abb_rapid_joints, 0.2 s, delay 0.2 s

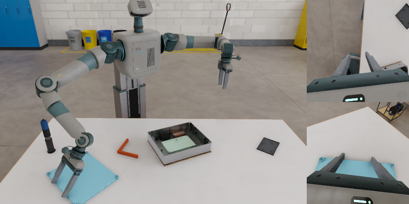R joints 53 74 -91 92 -145 71 123, 475 -727 23, 9 -63 -77, -99 -17 1, 106. L joints 61 79 -58 126 88 -96 110, 435 441 259, 0 0 -100, 91 -42 0, 60. Torso joints 766. Base. Camera 1389 -800 896, -73 50 -46, 57 82 -1
T_ROB_R: MoveAbsJ [52.7,73.6,-91.2,92.4,-144.9,71.1,123.4], vmax, fine, tool0;
T_ROB_R: g_MoveTo 105.8;
T_ROB_L: MoveAbsJ [60.8,79.2,-57.6,125.8,87.7,-95.8,110.2], vmax, fine, tool0;
T_ROB_L: g_MoveTo 60.1;
Set_torso [766.1];
Set_base [0.0,0.0,0.0];

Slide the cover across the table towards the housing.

T_ROB_R: MoveAbsJ [52.4,73.4,-90.8,93.8,-143.8,71.6,124.8], vmax, fine, tool0;
